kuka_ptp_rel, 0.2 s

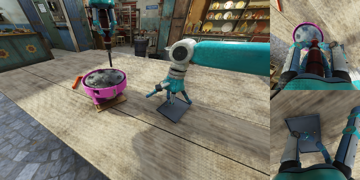R joints 56 23 -61 75 59 -87 61, 481 -103 36, 0 0 -100, 100 -6 0, 11, tips 0 -12 111, 96 0 108, 0 12 111, -91 0 113. L joints 84 36 -60 65 -95 101 28, 569 177 288, -1 0 -100, 96 -30 -1, 23, tips 0 18 122, 19 0 122, 0 -18 122, -16 0 123. Torso joints 474. Base. Head 7 37. Camera 163 11 322, 79 10 -60, 13 -99 0

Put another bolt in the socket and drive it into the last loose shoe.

R: GRIP(10.9)
L: GRIP(7.7)
